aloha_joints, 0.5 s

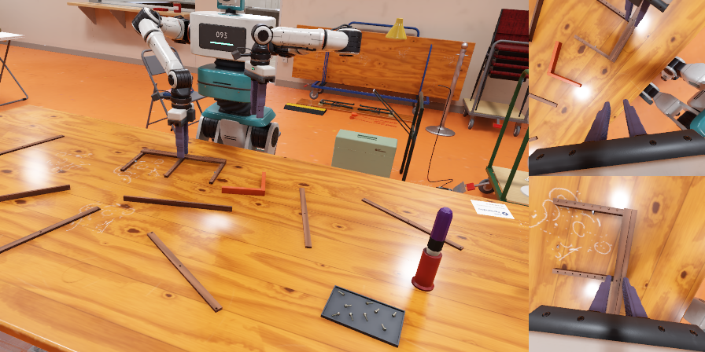R joints 102 -6 -129 66 -59 60 139, 502 26 29, 0 0 -100, -98 -18 0, 26. L joints 107 61 -98 122 -79 92 21, 376 249 178, 0 0 -100, -64 -77 0, 30. Torso joints 313. Base. Camera 1592 690 570, -85 -28 -44, -34 94 7
[1.870, 1.057, -1.708, 2.127, -1.381, 1.603, 0.367, 0.23, 1.776, -0.100, -2.253, 1.156, -1.034, 1.049, 2.428, 0.21, 0.313, 0.000, 0.000, 0.000]

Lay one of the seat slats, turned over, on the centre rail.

[1.870, 1.057, -1.708, 2.127, -1.381, 1.603, 0.367, 0.23, 1.804, -0.091, -2.238, 1.171, -1.025, 1.068, 2.424, 0.34, 0.313, 0.000, 0.000, 0.000]
